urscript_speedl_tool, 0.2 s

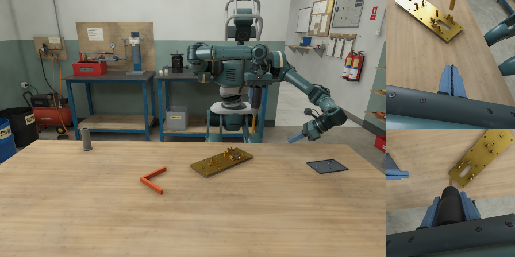R 278 298 1097, 0 100 0, -100 0 -6, 37. L 444 470 1056, -70 65 30, 39 0 92, 2. Base. Camera 1347, 0 37 93, 100 0 0

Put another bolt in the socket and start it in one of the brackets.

speedl(in_tool([0.000, 0.000, 0.000, 0.00, 0.00, 0.00]), a=5) # right
rq_move(192) # right
speedl(in_tool([0.127, -0.031, 0.197, 0.25, 0.93, -0.17]), a=5) # left
rq_move(255) # left
set_base([0.000, 0.000, 0.00])
